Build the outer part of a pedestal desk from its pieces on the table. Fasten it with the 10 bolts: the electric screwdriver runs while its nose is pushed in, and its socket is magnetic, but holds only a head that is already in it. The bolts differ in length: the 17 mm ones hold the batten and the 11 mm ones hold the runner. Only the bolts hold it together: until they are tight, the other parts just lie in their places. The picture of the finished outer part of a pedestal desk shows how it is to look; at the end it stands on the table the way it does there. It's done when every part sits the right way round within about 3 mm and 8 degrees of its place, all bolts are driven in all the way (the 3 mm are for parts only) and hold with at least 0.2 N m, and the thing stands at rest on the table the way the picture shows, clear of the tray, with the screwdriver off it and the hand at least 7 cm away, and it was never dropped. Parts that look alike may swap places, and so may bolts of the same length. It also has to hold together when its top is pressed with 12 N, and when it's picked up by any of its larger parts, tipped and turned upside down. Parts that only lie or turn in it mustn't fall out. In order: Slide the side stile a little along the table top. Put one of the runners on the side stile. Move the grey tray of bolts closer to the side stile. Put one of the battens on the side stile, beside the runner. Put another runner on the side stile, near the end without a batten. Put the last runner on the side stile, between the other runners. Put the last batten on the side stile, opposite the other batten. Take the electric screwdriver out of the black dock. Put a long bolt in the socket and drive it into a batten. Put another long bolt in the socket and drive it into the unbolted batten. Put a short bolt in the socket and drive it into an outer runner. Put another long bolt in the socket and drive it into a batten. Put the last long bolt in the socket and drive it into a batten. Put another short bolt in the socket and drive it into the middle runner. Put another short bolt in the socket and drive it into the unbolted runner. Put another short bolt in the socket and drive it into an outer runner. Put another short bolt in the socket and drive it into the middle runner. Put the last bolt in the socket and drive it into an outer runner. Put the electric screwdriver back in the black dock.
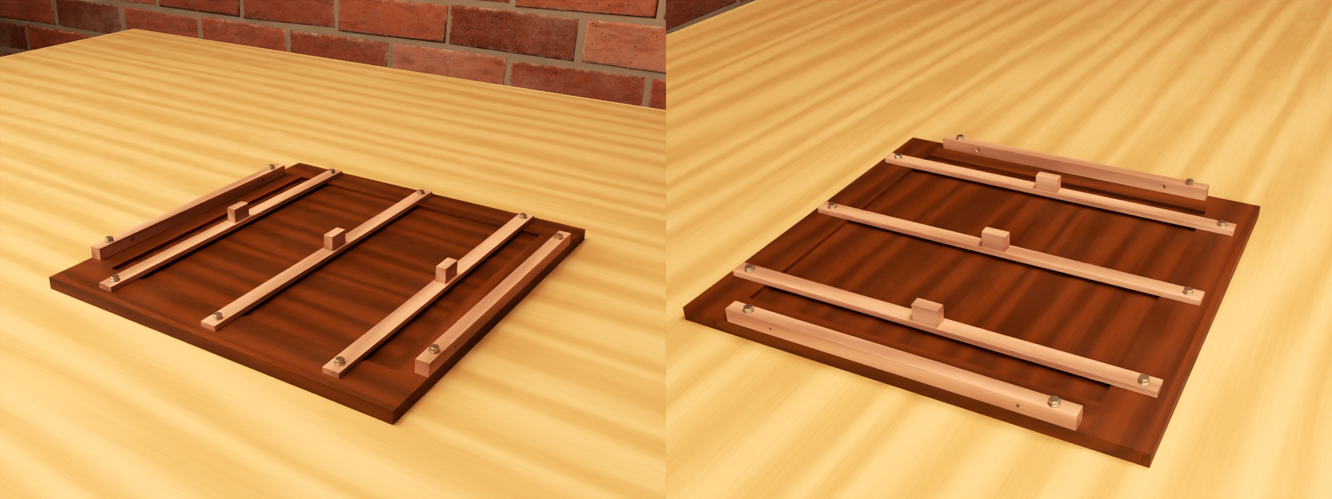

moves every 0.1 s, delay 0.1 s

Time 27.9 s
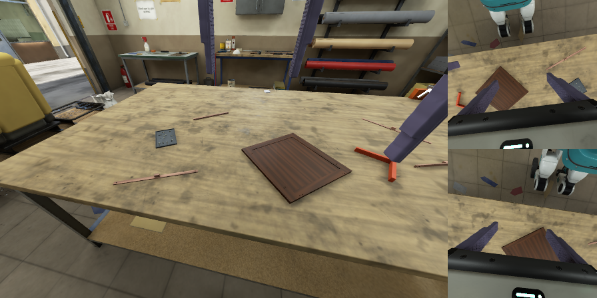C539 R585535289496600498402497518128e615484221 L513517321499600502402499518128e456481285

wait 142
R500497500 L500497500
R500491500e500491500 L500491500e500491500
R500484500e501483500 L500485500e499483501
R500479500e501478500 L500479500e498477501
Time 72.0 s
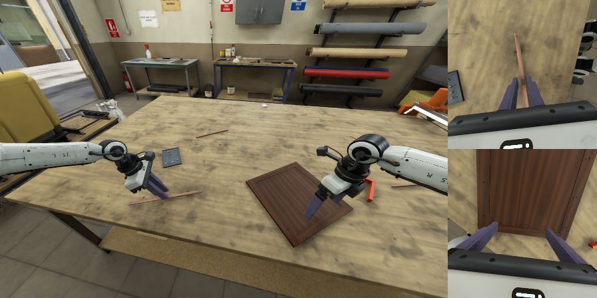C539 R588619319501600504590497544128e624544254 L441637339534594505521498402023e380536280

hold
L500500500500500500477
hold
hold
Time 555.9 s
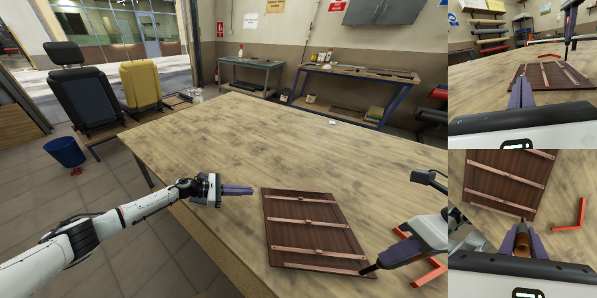C539 R603603278503600505600497506030e638537210 L534626338599513504504499400002e416593281

L506499500
hold
hold
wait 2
L504500501
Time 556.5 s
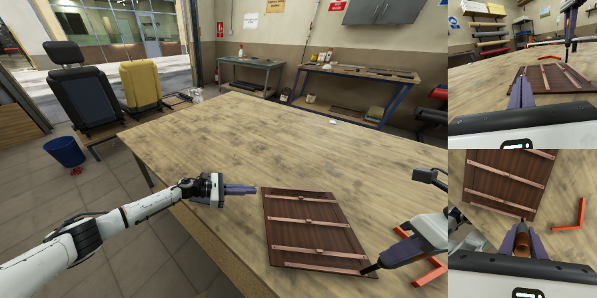C539 R603602278503600505600497506030e638537210 L536625338599513504504499400002e417594282

L506499501
L505500501
hold
hold
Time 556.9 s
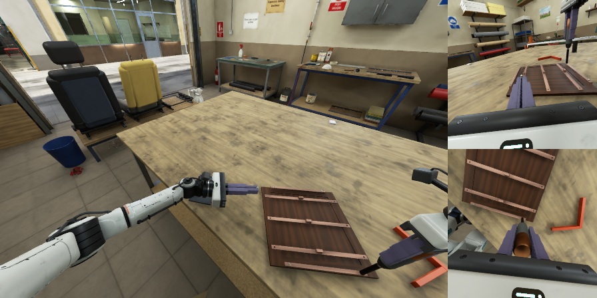C539 R603602278503600505600497506030e638537210 L538624338599513504504499400002e419594282

hold
hold
hold
hold
R500507499
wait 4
R500508498
hold
hold
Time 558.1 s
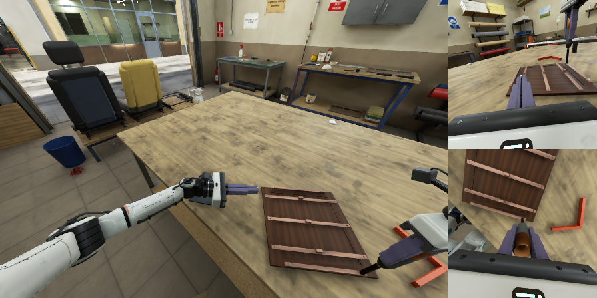C539 R603602278503600505600497506030e638537210 L538624338599513504504499400002e419594282

hold
hold
hold
hold
hold
hold
hold
hold
hold
hold
hold
hold
R500508499
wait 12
R500507499
hold
R501506499
hold
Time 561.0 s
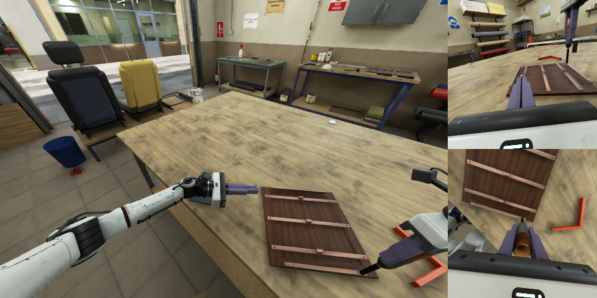C539 R603602278503600504600497506030e638537211 L538624338599513504504499400002e419594282

R500507498
hold
hold
hold
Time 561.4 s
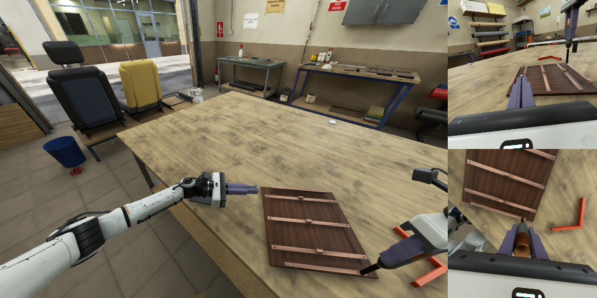C539 R603602278503600505600497506030e638537210 L538624338599513504504499400002e419594282

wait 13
R501508499
hold
R500508499
hold
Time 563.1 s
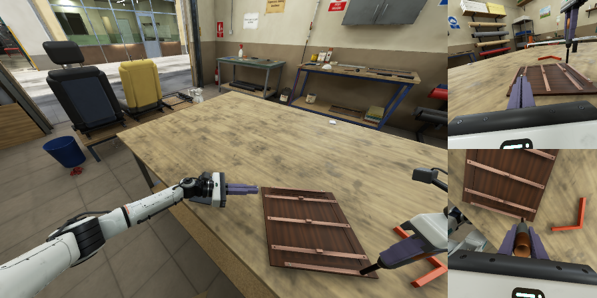C539 R603602278502600505600497506030e638537210 L538624338599513504504499400002e419594282

hold
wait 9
R501507499
hold
hold
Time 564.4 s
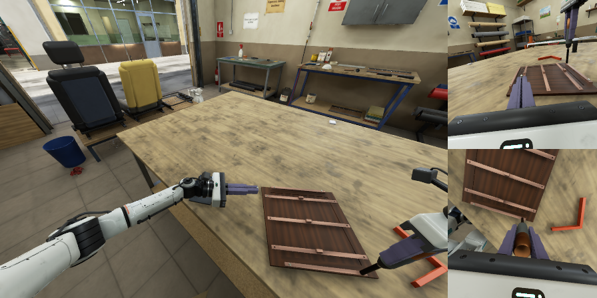C539 R603602278503600504600497506030e638537210 L538624338599513504504499400002e419594282

R500507498
hold
R500508498
hold
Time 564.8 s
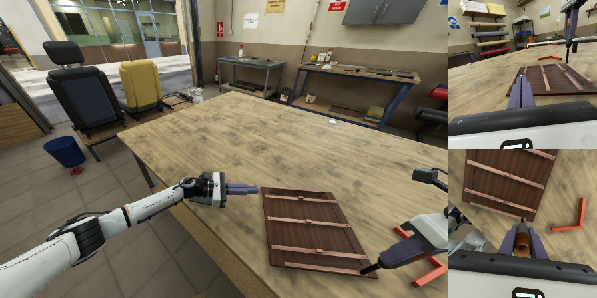C539 R603602278503600505600497506030e638537210 L538624338599513504504499400002e419594282

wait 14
R500508499
hold
hold
hold
hold
hold
hold
hold
hold
hold
hold
hold
R500507498
hold
hold
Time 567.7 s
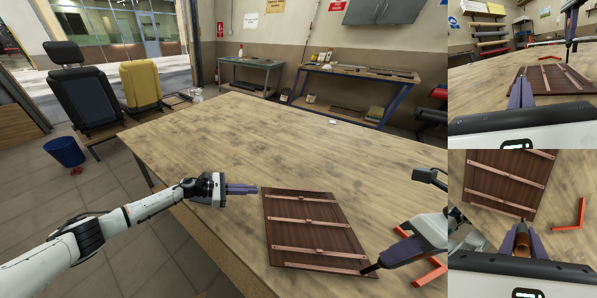C539 R603602278503600505600497506030e638537210 L538624338599513504504499400002e419594282

R501508498
hold
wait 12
R500507499
hold
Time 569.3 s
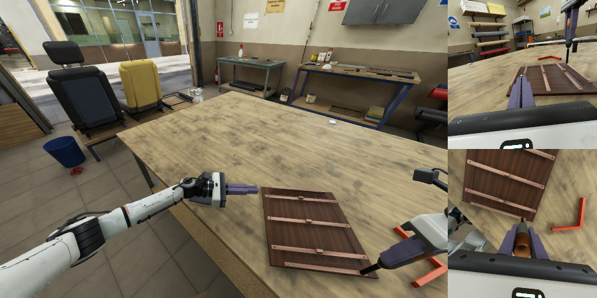C539 R603602278502600505600497506030e638537210 L538624338599513504504499400002e419594282

hold
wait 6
R500508498
hold
hold
